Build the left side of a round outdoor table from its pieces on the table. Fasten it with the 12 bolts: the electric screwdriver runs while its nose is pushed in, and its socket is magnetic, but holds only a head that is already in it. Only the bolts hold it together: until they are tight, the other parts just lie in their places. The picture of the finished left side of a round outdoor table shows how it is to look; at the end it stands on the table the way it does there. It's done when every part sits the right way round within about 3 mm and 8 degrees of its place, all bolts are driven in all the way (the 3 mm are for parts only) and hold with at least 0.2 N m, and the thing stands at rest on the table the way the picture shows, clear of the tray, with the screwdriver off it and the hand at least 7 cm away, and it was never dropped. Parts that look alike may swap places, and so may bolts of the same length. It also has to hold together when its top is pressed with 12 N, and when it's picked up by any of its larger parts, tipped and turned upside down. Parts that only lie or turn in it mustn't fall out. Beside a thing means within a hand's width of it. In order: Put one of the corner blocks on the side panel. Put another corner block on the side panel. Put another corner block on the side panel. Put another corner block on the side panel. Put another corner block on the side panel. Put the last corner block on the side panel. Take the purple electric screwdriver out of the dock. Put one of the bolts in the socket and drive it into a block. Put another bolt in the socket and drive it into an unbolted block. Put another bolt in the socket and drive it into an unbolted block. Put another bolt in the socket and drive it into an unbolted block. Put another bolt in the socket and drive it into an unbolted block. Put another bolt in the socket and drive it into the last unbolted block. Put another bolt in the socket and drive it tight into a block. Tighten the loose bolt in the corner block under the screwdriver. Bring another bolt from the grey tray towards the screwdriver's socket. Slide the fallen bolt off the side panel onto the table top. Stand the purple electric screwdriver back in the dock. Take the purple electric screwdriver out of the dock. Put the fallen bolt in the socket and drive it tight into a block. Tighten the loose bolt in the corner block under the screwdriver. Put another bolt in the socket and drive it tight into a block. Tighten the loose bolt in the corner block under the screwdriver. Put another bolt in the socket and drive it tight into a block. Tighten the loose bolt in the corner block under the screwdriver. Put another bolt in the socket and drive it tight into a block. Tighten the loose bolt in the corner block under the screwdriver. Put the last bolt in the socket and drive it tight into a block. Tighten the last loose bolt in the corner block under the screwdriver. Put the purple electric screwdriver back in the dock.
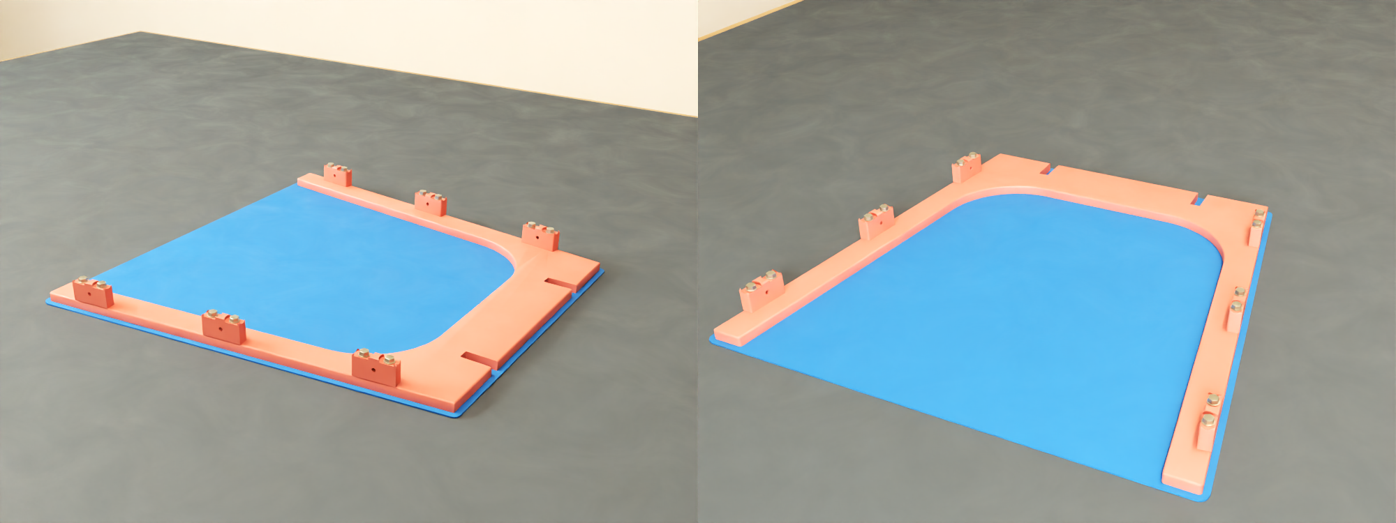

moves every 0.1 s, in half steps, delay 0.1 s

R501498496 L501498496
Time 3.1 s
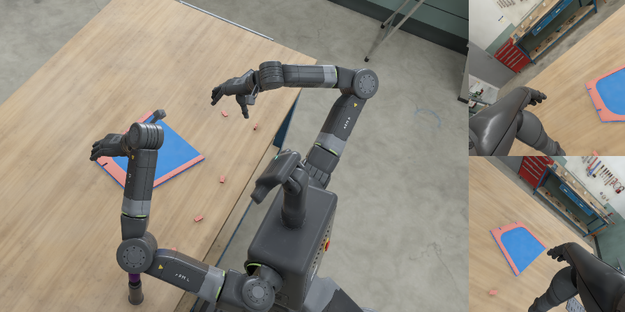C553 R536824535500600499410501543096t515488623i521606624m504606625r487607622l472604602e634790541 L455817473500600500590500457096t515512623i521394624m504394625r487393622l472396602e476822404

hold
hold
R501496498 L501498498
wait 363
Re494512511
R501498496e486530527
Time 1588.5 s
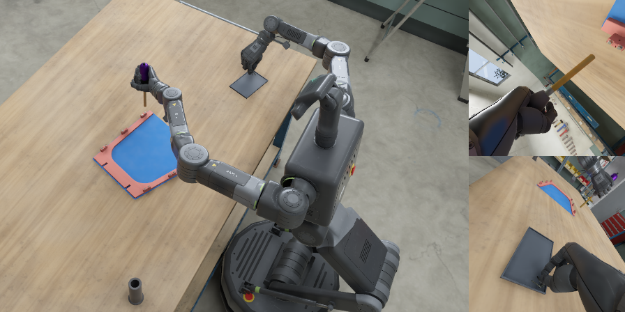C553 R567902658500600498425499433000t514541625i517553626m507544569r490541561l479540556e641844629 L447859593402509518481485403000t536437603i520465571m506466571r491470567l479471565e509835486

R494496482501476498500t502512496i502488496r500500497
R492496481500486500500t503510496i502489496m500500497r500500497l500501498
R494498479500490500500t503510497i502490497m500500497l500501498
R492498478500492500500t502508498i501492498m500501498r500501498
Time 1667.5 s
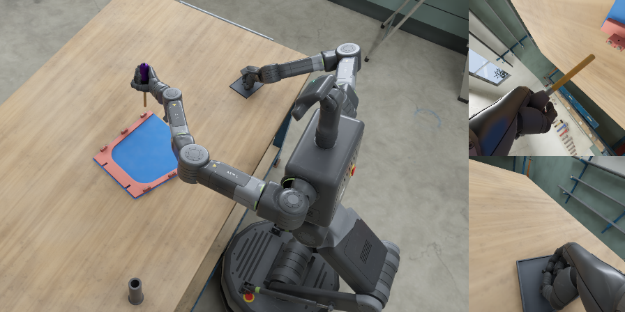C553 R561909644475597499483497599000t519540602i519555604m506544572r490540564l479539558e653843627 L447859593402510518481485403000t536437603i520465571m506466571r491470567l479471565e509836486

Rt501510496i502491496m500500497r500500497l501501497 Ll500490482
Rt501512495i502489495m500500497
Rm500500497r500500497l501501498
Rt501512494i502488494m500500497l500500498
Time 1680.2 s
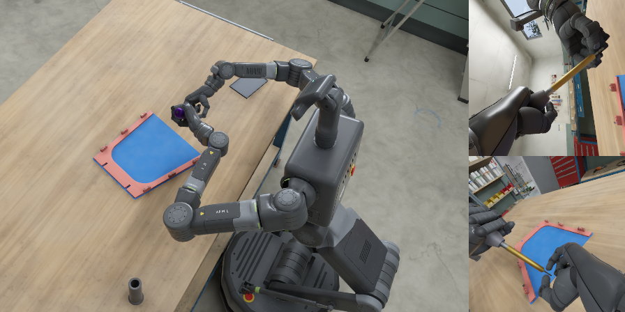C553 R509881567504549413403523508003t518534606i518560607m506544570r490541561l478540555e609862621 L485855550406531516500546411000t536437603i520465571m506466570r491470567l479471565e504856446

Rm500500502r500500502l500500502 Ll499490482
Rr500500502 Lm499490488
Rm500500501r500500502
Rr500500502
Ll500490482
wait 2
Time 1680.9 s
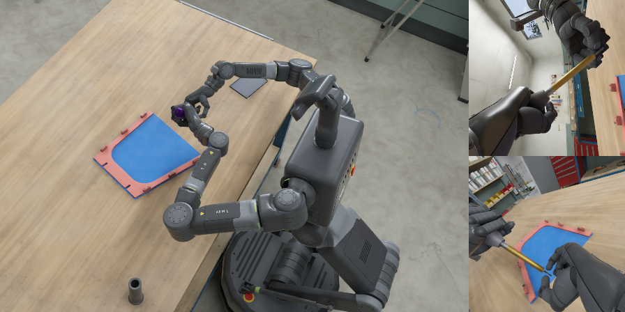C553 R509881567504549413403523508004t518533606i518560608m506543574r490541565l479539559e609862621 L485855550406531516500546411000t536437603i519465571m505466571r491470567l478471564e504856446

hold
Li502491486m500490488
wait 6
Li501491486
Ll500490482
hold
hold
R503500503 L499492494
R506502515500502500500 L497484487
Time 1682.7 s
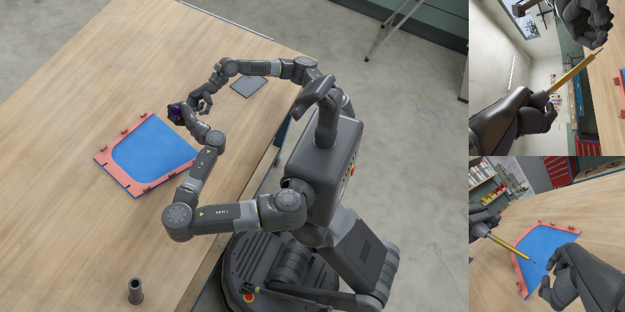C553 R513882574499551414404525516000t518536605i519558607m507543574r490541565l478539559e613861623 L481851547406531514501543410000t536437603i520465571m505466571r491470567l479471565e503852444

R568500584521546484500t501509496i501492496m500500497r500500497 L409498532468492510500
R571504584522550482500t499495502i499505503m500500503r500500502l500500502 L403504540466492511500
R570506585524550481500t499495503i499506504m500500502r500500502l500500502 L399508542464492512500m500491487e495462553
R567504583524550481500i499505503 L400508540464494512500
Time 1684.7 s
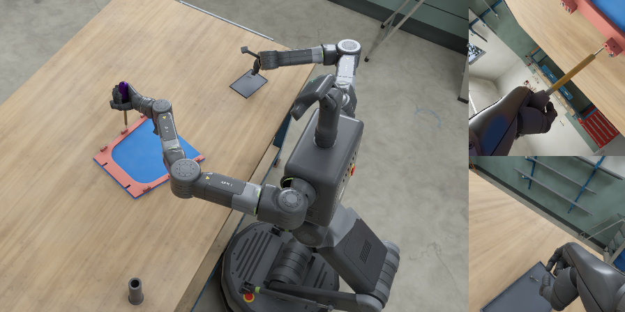C553 R569896654477597509527497596000t517536606i518558608m507543574r490541566l479539559e652840628 L431861566401510487511485402000t536437603i520465571m506466571r491470567l479471565e505840474

R499514494 L503496497
R500506497
hold
R501500498
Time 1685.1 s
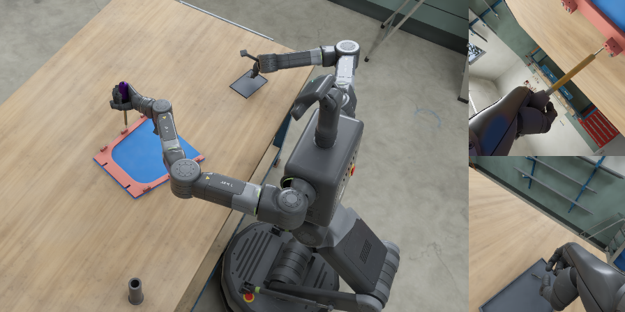C553 R569899653477597509527497596000t517536606i518558608m507543574r490541566l479539559e651841628 L431861566401510487511485402000t536437603i520465571m506466571r491470567l479471565e505840474

Li501491487
hold
hold
Lr498489485
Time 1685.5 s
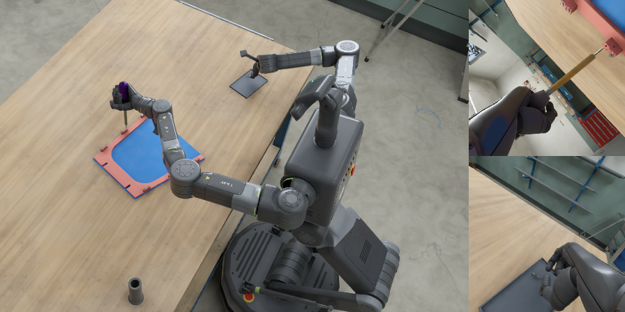C553 R569899653477597509527497596000t517536606i518558608m507543574r490541566l479539559e651841628 L431861566401510487511485402000t536437603i520465571m506466571r491470567l479471564e505840474

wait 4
Lr499488487
hold
hold
Li502492486r499488488
hold
hold
hold
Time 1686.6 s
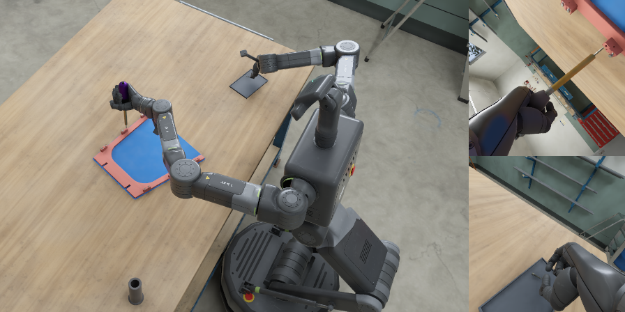C553 R569899653477597509527497596000t517536606i518558608m507543574r490541566l479539559e651841628 L431861566401510487511485402000t536437603i520464571m505466571r491471566l479471565e505840474

Lr498488488
hold
Lm499491487
Li501492486
Lr499488489
Ll501489483
Lm500491487
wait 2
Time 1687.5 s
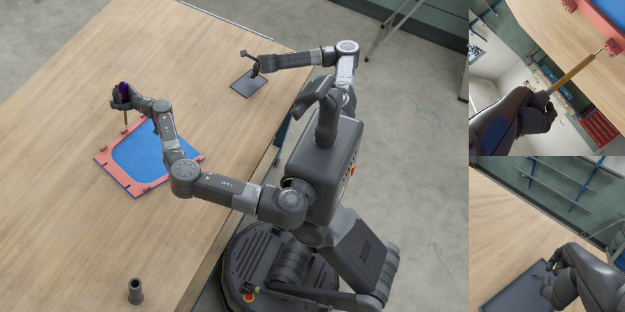C553 R569899653477597509527497596000t517536606i518558608m507543574r490541566l479539559e651841628 L431861566401510487511485402000t536437603i520464571m505466571r491470566l479471565e505840474

Lr498488488l500490482
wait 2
L501498496i501492485l499490482
L501500496r499489487
L501502496
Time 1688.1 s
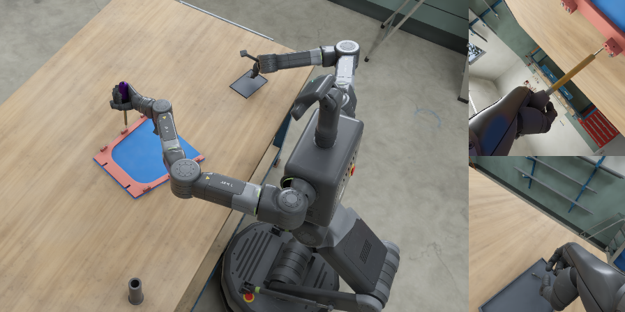C553 R569899653477597509527497596000t517536606i518558608m507543574r490541566l479539559e651841628 L431861566401510487511485402000t536437603i520464571m505466571r491470567l479471565e505840474

L501504496
L501504496
L501502496
L501502498
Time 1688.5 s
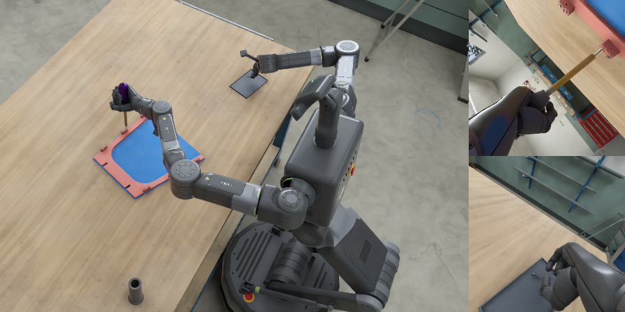C553 R569899653477597509527497596000t517536606i518558608m507543574r490541566l479539559e651841628 L431863566401510487511485402000t536437603i520465571m505466571r491470567l479471565e505841474

L501502498
L501504498
L500496497m500491487r499489486
hold
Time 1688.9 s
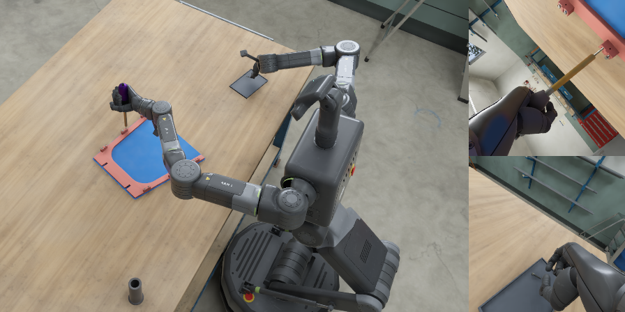C553 R569899653477597509527497596000t517536606i518558608m507543574r490541566l479539559e651841628 L431863566401510487511485402000t536437603i520465571m505466571r491470567l479471565e505841474

L503496497
L503496497
hold
hold
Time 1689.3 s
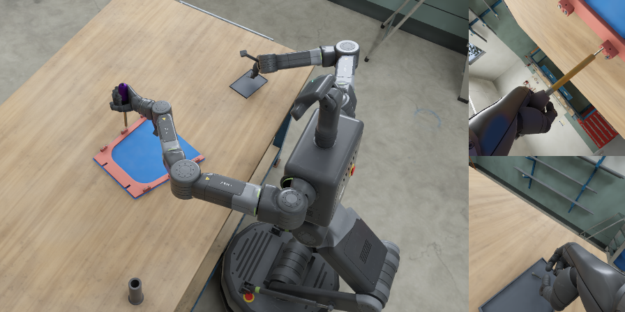C553 R569900653477597509527497596000t517536606i518558608m507543574r490541566l479539559e651841628 L431863566401510487511485402000t536437603i520465571m505466571r491470567l479471565e505841474

hold
hold
hold
hold
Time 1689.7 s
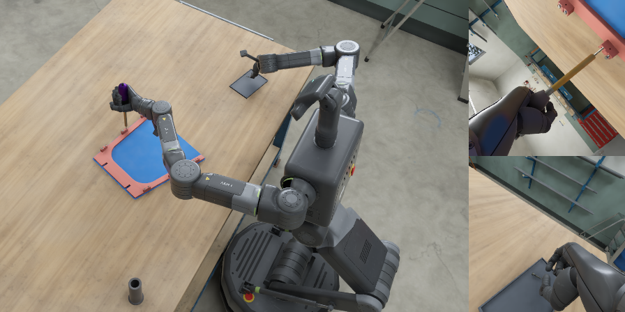C553 R569899653477597509527497596000t517536606i518558608m507543574r490541566l479539559e651841628 L431863566401510487511485402000t536437603i520465571m505466571r491470567l479471565e505841474

L500496497
hold
hold
L503496497
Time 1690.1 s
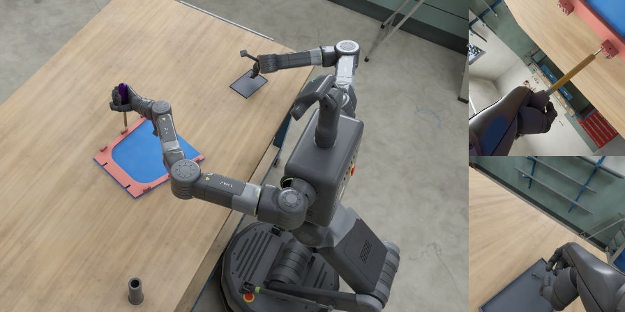C553 R569899653477597509527497596000t517536606i518558608m507543574r490541566l479539559e651841628 L430863566401510487511485402000t536437603i520465571m505466571r491470567l479471565e505841474

L504498495
L504498495
hold
L503498500
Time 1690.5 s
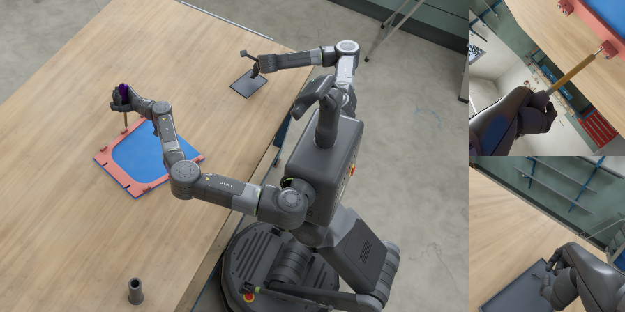C553 R569899653477597509527497596000t517536606i518558608m507543574r490541566l479539559e651841628 L431863565401510487511485402000t536437603i520465571m505466571r491470567l479471565e505841474

hold
L503498500
L501498498
L500498500502500501500r499489486
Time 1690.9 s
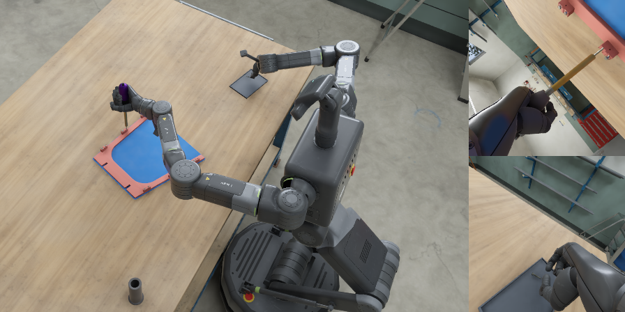C553 R569899653477597509527497596000t517536606i518558608m507543574r490541566l479539559e651841628 L431863566401510487511485402000t536437603i520465571m505466571r491470567l479471565e505841474

hold
L500500497
L501500496i502491486
hold
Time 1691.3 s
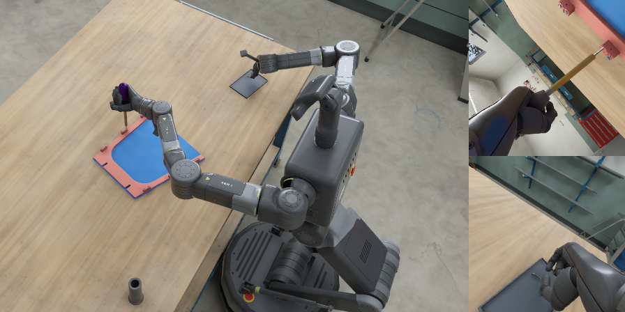C553 R569899653477597509527497596000t517536606i518558608m507543574r490541566l479539559e651841628 L431863566401510487511486402000t536437603i520465571m505466570r491470567l479471565e505841475

hold
Ll500490481
L501500496500500500500
hold
hold
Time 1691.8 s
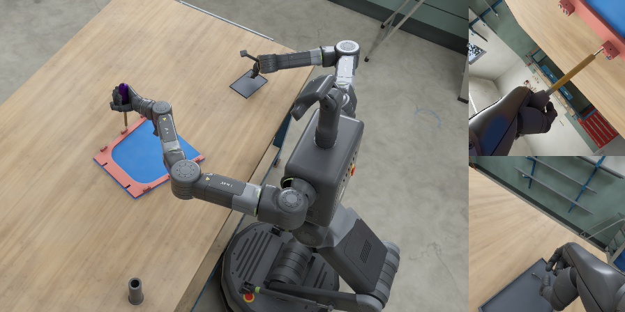C553 R569899653477597509527497596000t517536606i518558608m507543574r490541566l479539559e651841628 L431863566401510487511486402000t536437603i520465571m505466570r491470567l479471564e505841474

hold
L501496498l500490482
L503492497i501491486
L503490497
hold
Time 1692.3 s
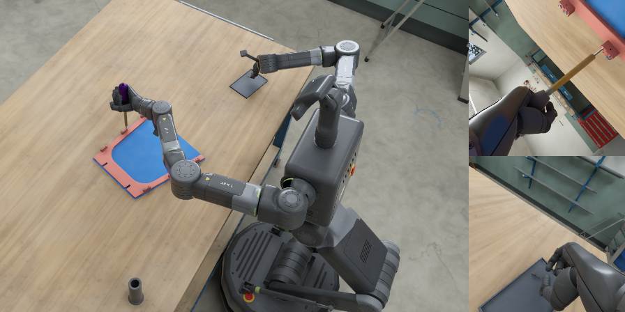C553 R569899653477597509527497596000t517536606i518558608m507543574r490541566l479539559e651841628 L431863566401510487511486402000t536437603i520465571m505466570r491470567l479471564e505841474

L500488497
hold
hold
L503496497
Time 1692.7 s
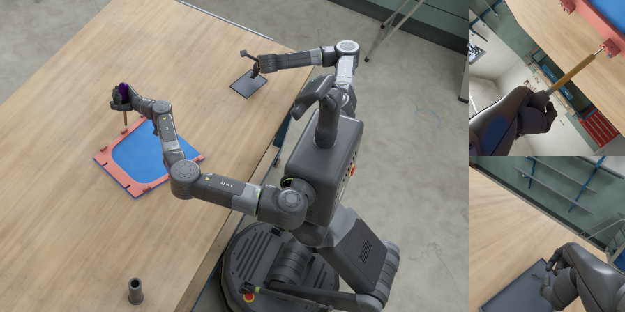C553 R569899653477597509527497596000t517536606i518558608m507543574r490541566l479539559e651841628 L431862566401509487511486402000t536437603i520465571m505466570r491470567l479471564e505841474

hold
hold
Lm500490488
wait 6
Ll500489483
hold
hold
hold
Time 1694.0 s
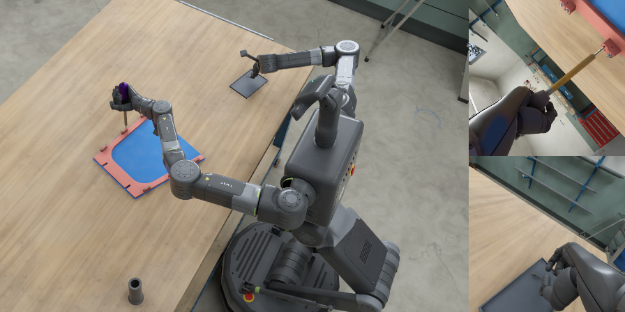C553 R569899653477597509527497596000t517536606i518558608m507543574r490541566l479539559e651841628 L431862566401509487511486402000t536437603i520465571m506466571r491470567l479471564e505841474

L501496498
L500498500
hold
L500500497
L501502496
L501504496l500490483
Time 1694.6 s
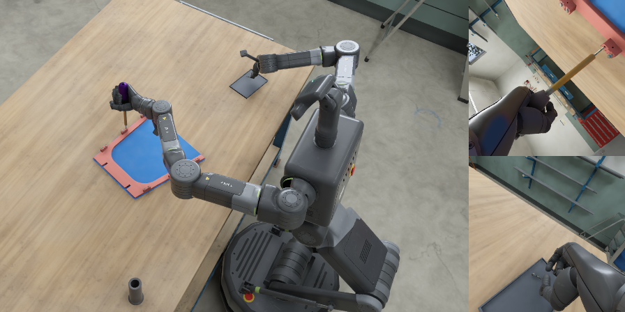C553 R569899653477597509527497596000t517536606i518558608m507543574r490541566l479539559e651841628 L431862566401509487511486402000t536437603i520465571m506466571r491470567l479471564e505841475

L503504497r498489485
L501502498
L501502498
L503502497
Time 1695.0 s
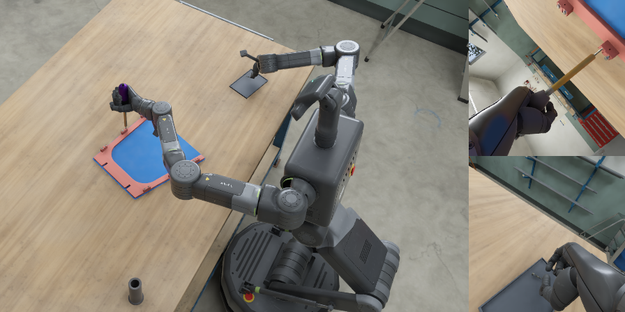C553 R569899653477597509527497596000t517536606i518558608m507543574r490541566l479539559e651841628 L431864566401509487511486402000t536437603i520465571m506466571r491471566l479471565e505842475

L503502497m500491487r499488487
L501502496
L500502497r499488488
L501502498
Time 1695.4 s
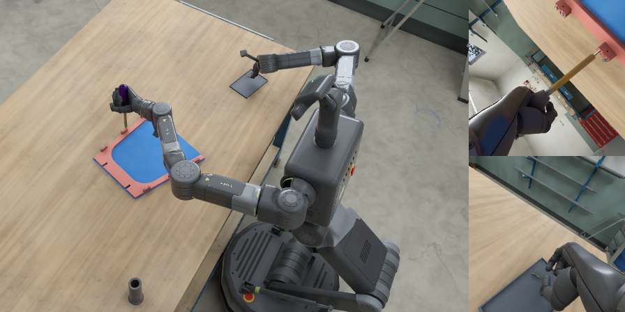C553 R569899653477597509527497596000t517536606i518558608m507543574r490541566l479539559e651841628 L431865566401509487511486402000t536437603i520465571m506466571r491471565l479471565e505842475

L501502498
L501502498
L500502497r498488488l499490483
L500502497
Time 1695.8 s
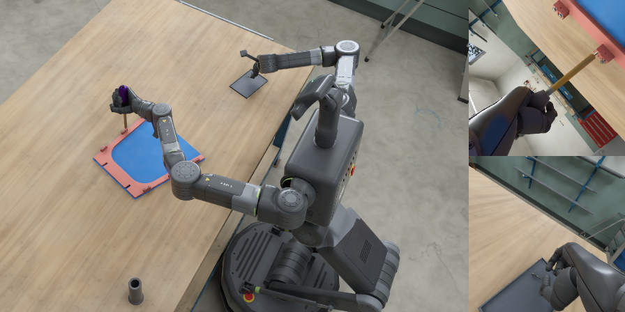C553 R569899653477597509527497596000t517536606i518558608m507543574r490541566l479539559e651841628 L431866566401509487511486402000t536437603i520465571m506466571r491471565l479471565e505843475

Lr498488489
L503500497
L501502496
Lr499488489
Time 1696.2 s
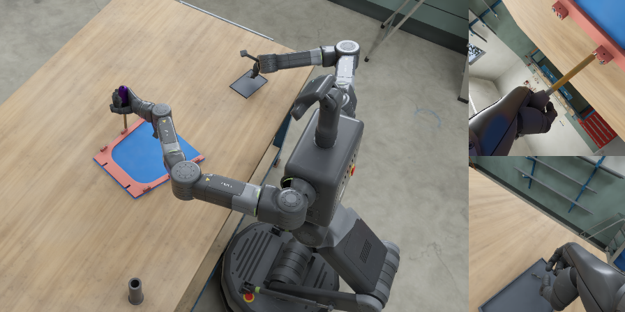C553 R569899653477597509527497596000t517536606i518558608m507543574r490541566l479539559e651841628 L430866566401509487511486402000t536437603i520465571m506466571r491471566l478471565e505843475

L501496498
L501496498
Ll500490482
hold
hold
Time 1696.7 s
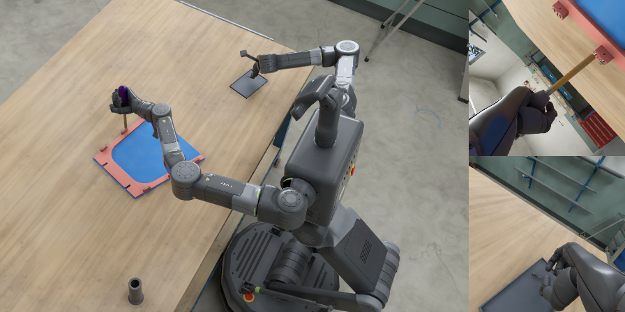C553 R569900653477597509527497596000t517536606i518558608m507543574r490541566l479539559e651841628 L430867566401510487511486402000t536437603i520464571m506466571r491471566l478471565e505843475

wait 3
L500500497
L500504497502500501500
L501506496500500503500
L501510496
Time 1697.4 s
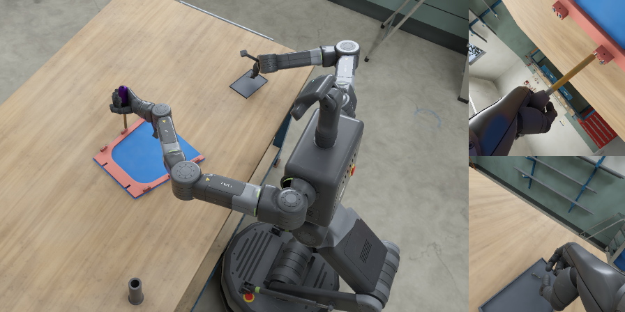C553 R569899653477597509527497596000t517536606i518558608m507543574r490541566l479539559e651841628 L430866566401509487511486402000t536437603i520465571m506466571r491471566l479471565e505844475

L498510496
Lr499488490
Lm499491487
Li502492485
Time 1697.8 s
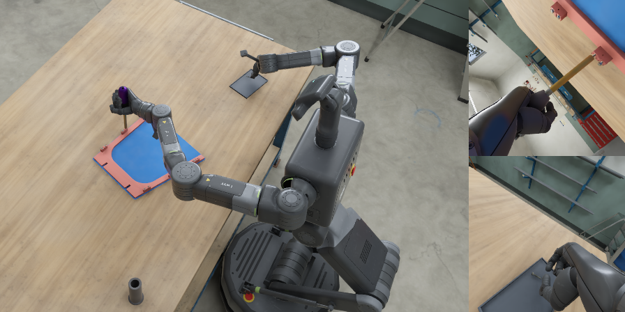C553 R569899653477597509527497596000t517536606i518558608m507543574r490541566l479539559e651841628 L430867566401509488511486402000t536437603i520465571m506466571r491471566l479471565e506844475

L499506494
Lm500491487
Lr499489488
L501506496
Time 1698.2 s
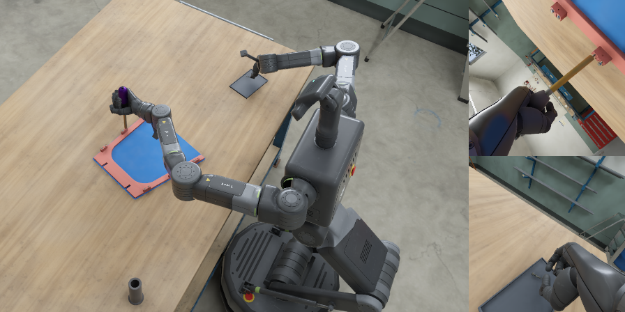C553 R569899653477597509527497596000t517536606i518558608m507543574r490541566l479539559e651841628 L430867566401510488511486402000t536437603i520465571m505466571r491470567l479471565e505844475

Ll501490482
hold
L503506497r499489487
Ll500490482
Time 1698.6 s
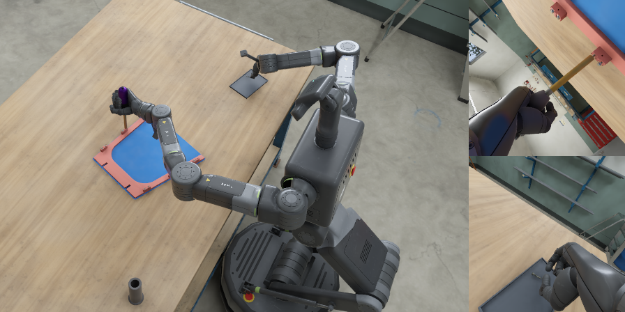C553 R569899653477597509527497596000t517536606i518558608m507543574r490541566l479539559e651841628 L430867566401510488511486402000t536437603i520465571m505466571r491470567l479471565e505844475

Li501492485
L501504498
hold
hold
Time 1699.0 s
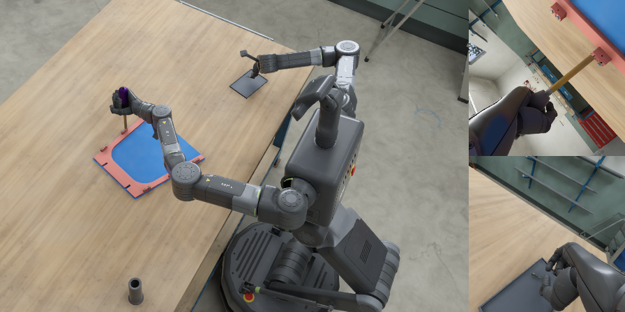C553 R569899653477597509527497596000t517536606i518558608m507543574r490541566l479539559e651841628 L430868566401509487511486402000t536437603i520465571m505466571r491470567l479471565e505844475

L500504497m500491487
L498504499
L500504497r499489487
hold
